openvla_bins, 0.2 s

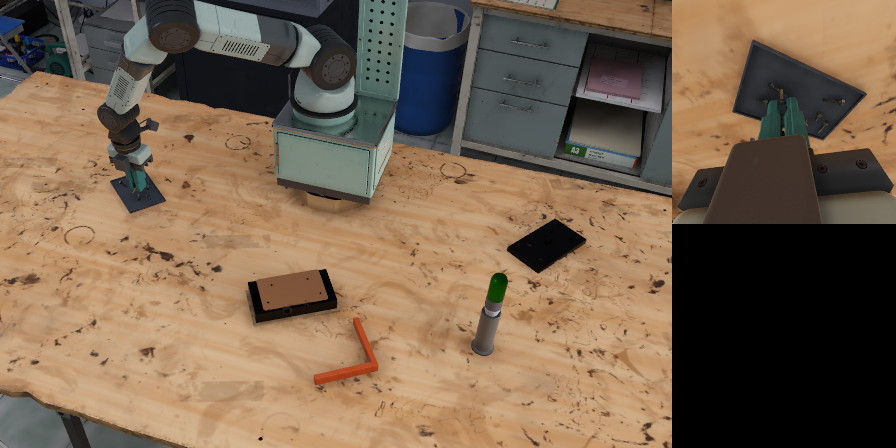R -505 -102 1799, 1 71 70, -92 -27 28, 8. Camera 1161, 3 -75 -66

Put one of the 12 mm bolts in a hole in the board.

150 139 105 146 148 133 0
